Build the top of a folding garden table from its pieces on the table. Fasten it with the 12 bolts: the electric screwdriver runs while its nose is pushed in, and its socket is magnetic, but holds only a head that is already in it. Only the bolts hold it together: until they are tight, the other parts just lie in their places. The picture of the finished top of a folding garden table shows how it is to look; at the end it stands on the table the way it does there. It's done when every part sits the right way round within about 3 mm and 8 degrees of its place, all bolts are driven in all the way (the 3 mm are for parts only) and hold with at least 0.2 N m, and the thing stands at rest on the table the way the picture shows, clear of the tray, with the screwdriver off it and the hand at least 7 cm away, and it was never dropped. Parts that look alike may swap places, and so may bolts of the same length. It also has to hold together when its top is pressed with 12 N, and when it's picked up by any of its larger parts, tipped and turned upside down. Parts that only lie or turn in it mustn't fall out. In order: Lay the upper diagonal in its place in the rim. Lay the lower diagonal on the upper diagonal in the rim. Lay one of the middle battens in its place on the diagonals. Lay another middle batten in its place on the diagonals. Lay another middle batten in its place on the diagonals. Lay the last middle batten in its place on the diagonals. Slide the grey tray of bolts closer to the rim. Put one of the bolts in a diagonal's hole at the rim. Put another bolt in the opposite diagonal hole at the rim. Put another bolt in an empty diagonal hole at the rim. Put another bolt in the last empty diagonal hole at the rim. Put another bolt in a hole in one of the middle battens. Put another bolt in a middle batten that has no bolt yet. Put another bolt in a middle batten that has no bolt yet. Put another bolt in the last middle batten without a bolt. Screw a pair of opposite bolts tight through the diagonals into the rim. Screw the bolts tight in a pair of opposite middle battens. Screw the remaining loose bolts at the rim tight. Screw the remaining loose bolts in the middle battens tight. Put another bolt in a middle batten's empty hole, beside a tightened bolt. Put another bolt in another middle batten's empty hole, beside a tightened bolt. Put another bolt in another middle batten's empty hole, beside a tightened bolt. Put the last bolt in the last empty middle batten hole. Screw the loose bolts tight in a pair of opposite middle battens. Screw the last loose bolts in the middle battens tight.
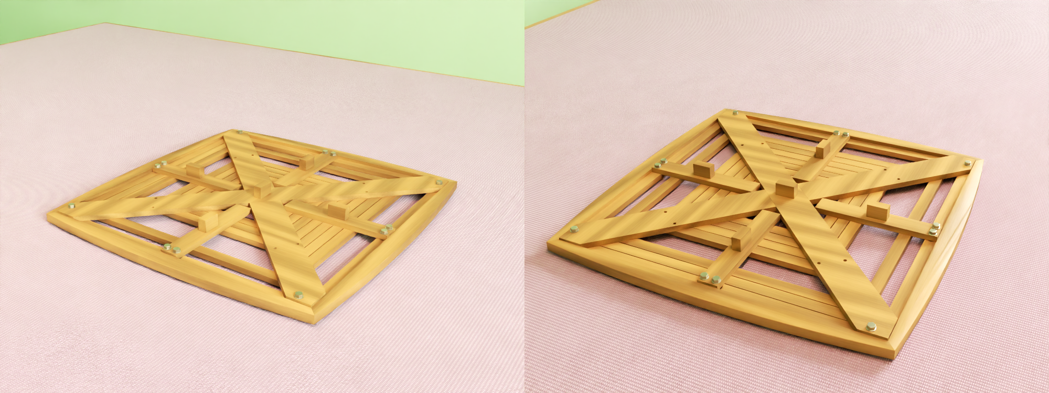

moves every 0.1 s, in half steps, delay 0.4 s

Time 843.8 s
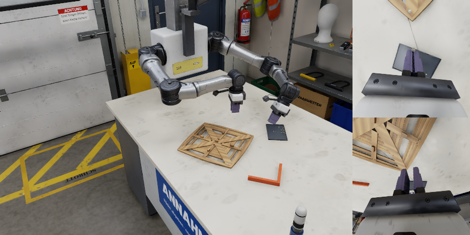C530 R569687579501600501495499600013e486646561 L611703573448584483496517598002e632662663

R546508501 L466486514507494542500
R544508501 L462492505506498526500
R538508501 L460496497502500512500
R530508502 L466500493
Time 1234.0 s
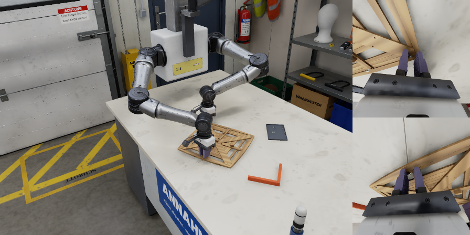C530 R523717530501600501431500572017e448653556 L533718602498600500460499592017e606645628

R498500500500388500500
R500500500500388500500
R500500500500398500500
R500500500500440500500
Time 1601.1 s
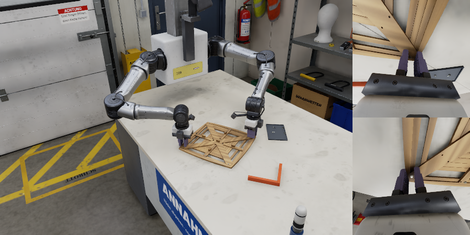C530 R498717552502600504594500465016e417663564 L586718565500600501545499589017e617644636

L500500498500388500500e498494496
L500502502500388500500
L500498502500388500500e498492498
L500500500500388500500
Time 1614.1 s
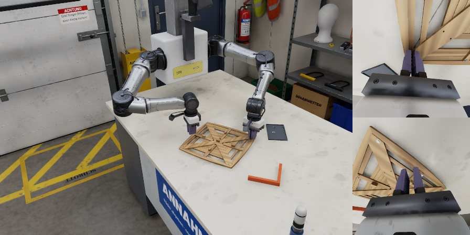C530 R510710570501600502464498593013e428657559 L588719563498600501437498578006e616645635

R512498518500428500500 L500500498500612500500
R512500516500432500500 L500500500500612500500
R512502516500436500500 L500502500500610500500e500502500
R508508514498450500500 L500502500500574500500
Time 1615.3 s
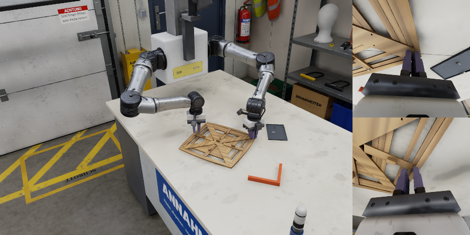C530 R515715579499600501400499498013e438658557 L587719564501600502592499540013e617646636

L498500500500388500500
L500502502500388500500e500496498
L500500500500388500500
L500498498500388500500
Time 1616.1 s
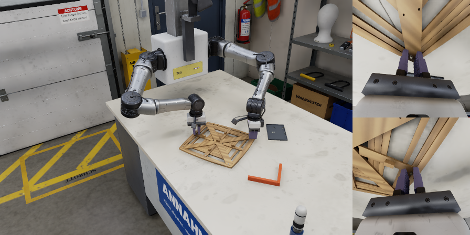C530 R515717579499600501400499498013e438658557 L587719563499600501500499600017e617645636

L500498500500388500500
L500498500500388500500e498494498
Re498506500 L500502500500388500500
L500502500500388500500e498494498
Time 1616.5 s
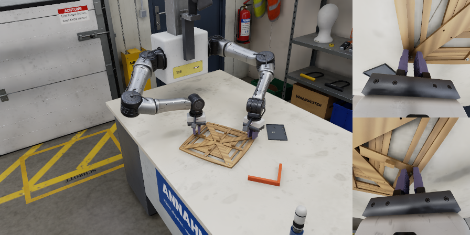C530 R515717579499600501400499498013e438658557 L588719563499600500424499565017e616645636

L500502502500388500500
L500498500500388500500e500492498
L500500500500388502500
L500498500500388500500e500492498
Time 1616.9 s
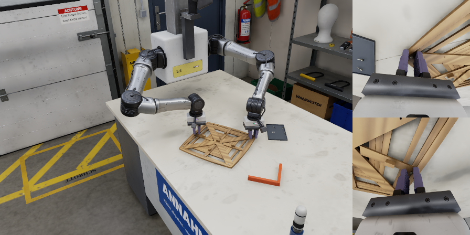C530 R515716579500600501400500498013e438657557 L589719563499600499401499485017e616644635

Re500492500 L500498498500388500500
L500500500500388500500
L500500500500390500500
L500504502500426500500
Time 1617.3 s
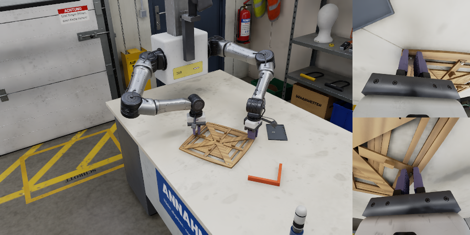C530 R515716579499600501400499498013e438659557 L589719565500600499456499410017e616642635

L500498500500472500500
L500500500500494500500
hold
L500500500
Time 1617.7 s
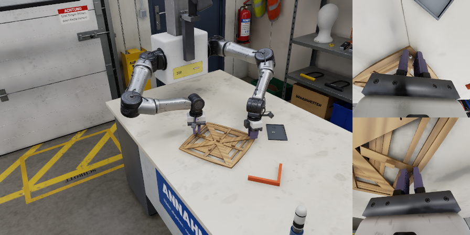C530 R515717579499600501400499498013e438658557 L588719565501600500528499404017e615641634

L500500500
hold
hold
hold
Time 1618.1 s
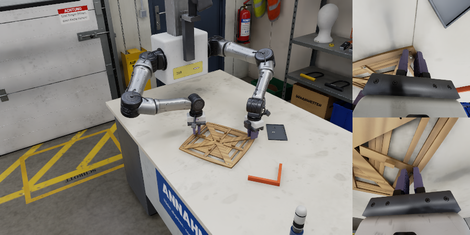C530 R515716579499600501400499498013e438658557 L588719565501600500540499409017e615641634

hold
hold
hold
hold
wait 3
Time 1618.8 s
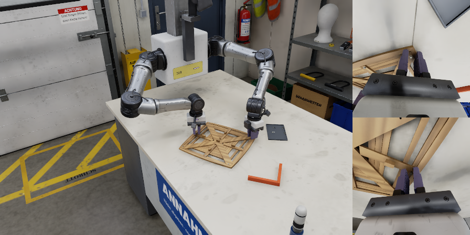C530 R515717579499600501400499498013e438658557 L588719565501600500540499408017e615641634

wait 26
R500500500500494500503
R498504500500476500500
R498506498502464500493 L500500500500500500483
R500502498502476500500
hold
hold
hold
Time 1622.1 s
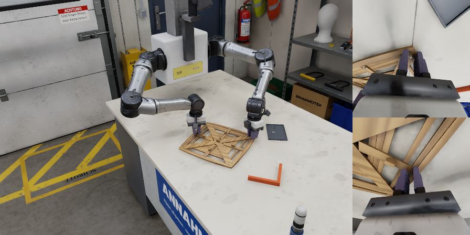C530 R515717579499600501401499486013e438658557 L588719565501600500540499408017e615641634

hold
R500500500500500500497
hold
R500502500
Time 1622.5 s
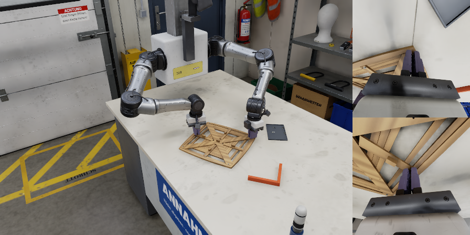C530 R515717579499600502402500480005e438657557 L588719565501600500540499408005e615641634

R500504500500500500508
R500506500500514500500 L500502500
R500506500500556500500 L500508502
R498506500500594500500 L500514502
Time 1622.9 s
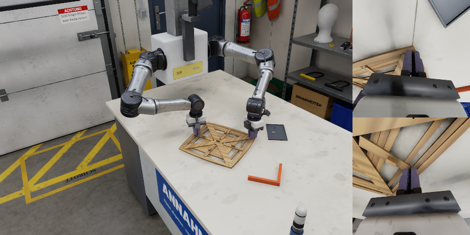C530 R515717579499600502402500480004e438657557 L588719565501600500540499408004e615641634

R498504502500610500500 L498520502
R498504502500612500500 L498526504
R498504502500612500500e498516506 L498532504
R500504502500612500500 L498536504500514500500
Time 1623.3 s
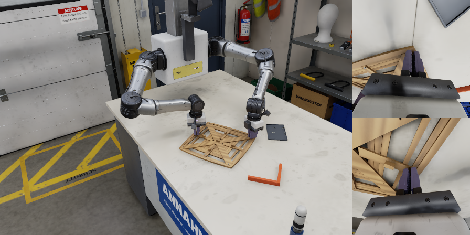C530 R515717579500600502400500508005e437659557 L588719565501600499540499408005e615641634

R500504502500612500500 L498536504500554500500
R500504502500612500500 L498536504500590500500
R500504500500612500500 L498536504500604500500e496526498
R500504500500610498500 L500536504500608500500
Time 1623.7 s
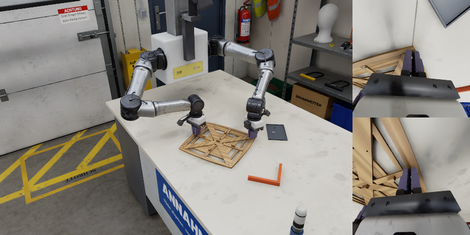C530 R516717579500600501439499579005e436663559 L588719565501600499539499408005e615641634

R500504500498610498500 L500536504500608500500
R500504500498612500500 L500536504500606500500e496524498
R500504500500612500500 L500536504500606500500
R500504498500612500500 L498536504500606500500
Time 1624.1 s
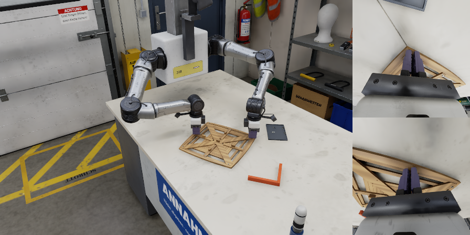C530 R516717578500600501519499598005e436667560 L589719565501600499476499403005e616642635

R500504498500612500500e500526504 L498536504500608498500e496522498
R500504498498612500500 L498536506500608500500
R498504500498612500500 L498536506502608500500
R498504500498612500500 L498536508502608498500e496520498
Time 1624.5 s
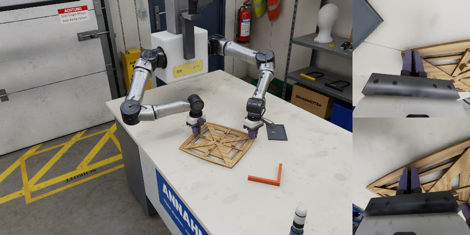C530 R516717577501600500586499552005e435672563 L589719564499600498414499449005e616643635

R500504500500612500500e500524512 L500536508500606500500
R500504500500598500500 L500536508500594500500
R500504500500556500500 L502536508500554498500
R498504500500518500514 L502534508502518500500
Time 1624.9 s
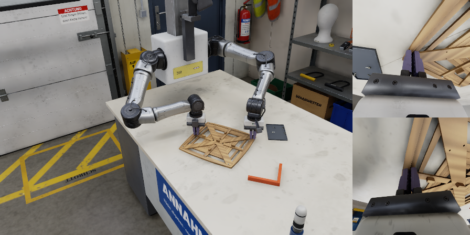C530 R516718577500600499596500470005e435677564 L588719563499600499404499527005e616645635

R498502500500504500512 L504526508502504500500
L504516506
R500500500 L504506506
R502498502500486498500 L504500504502500498514
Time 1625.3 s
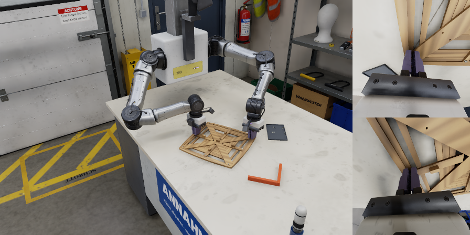C530 R515718577499600500566501425005e435681566 L587719562499600499430499572005e616644635

R502498502500444498500 L504498504502500500512
R500500502500404500500 L504498502500500500500
R500500500498388500500
R500500498500388500500
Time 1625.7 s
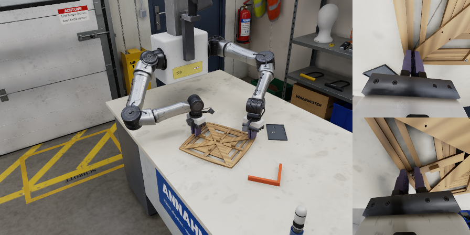C530 R515717577499600500566501425017e435682566 L587719563498600500431499572005e616645635

R498502500500388500500e500470488 L498500500
R500502500500388500500 L498498500
R500500500500388500500
R500500500500388500500
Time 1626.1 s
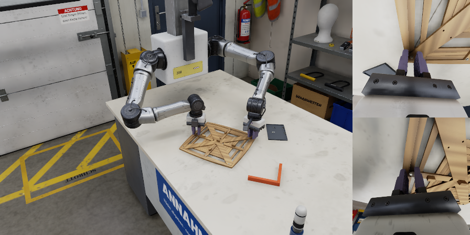C530 R516717577500600499599500486017e435678564 L588719563498600500431499572017e617644636

R500500500500388500500
R500500500500386500500
R500500500500386500500
R500500500500388500500e504474490
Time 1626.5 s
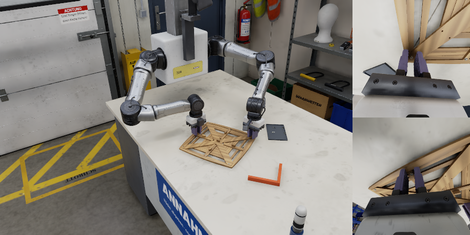C530 R516717577501600500576500565017e435672562 L588718563498600500431499572017e616644635

R500500500500388500500
R500500500500388500500
R500502500502388500500
R500502500502388500500
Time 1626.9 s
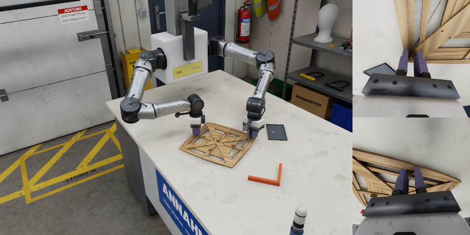C530 R516717578501600500499500600017e436668560 L588718563498600500431499572017e616644635

R500500500500388500500
R500498500500388500500e506476494
R500500502500386500500
R500500500500386500500
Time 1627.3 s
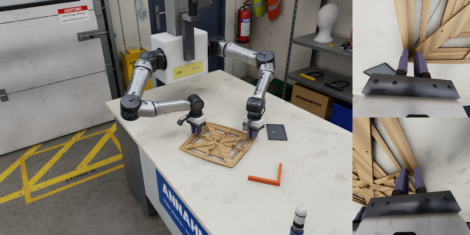C530 R516717579500600502424499565017e436663559 L588718563498600500431499572017e616644635

R500500500500388500500
R500500500500388500500
R500500500500386500500e506478494
R500500498500388500500
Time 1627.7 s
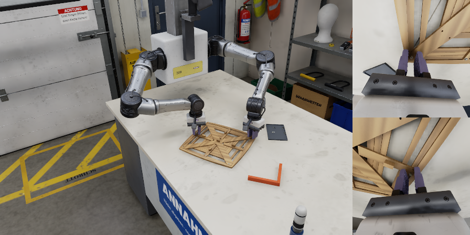C530 R515717579499600501403500474017e438657557 L588718563498600500431499572017e616644635

R500500500500388500500
R500500500500402500500
R500500500500444500500
hold
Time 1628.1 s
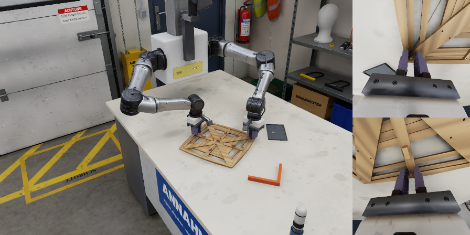C530 R515717578499600501447500415017e438654556 L588719563498600500431499572017e616644635

R500500500500498500500 L500500500
hold
hold
hold
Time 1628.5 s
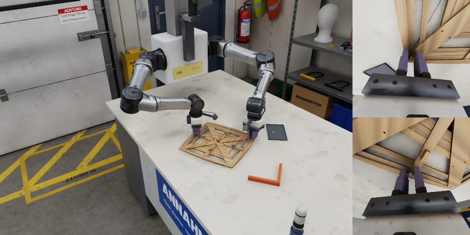C530 R515717578499600500501500400017e439652556 L588718563498600500431499572017e616644635

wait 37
R502502502500498500500
R502502502500498500489 L500498500
L500492500
L500484500
L498476498500496500500
L496474494500486500497e496480494
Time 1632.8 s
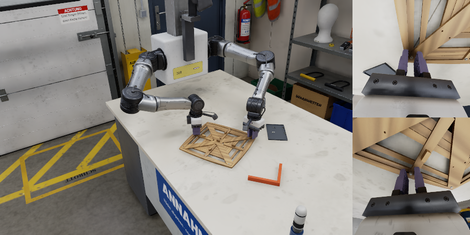C530 R515717578499600500502500400017e440652556 L588718563498600500431499572017e616644635

R500504500e502496500 L492478486500470500507
R500506500500526500500 L486484478500454500500
R500504500500572500500 L480492472500442500500
R500504500500602500500 L478498470500434500500
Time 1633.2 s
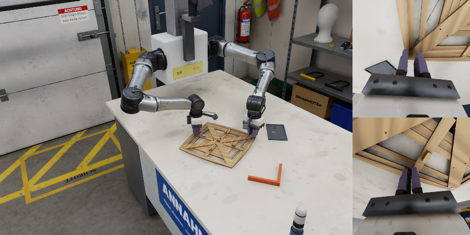C530 R515717578499600500502500400005e440652556 L588715563498600500430499571017e617643636

R500504500500612500500 L478496468500432500500
R500504500500614500500 L480496466500432500500
R500504500500614500500 L480498468500432500500
R500504500500614500500e496516504 L478496470500434500500e462500475
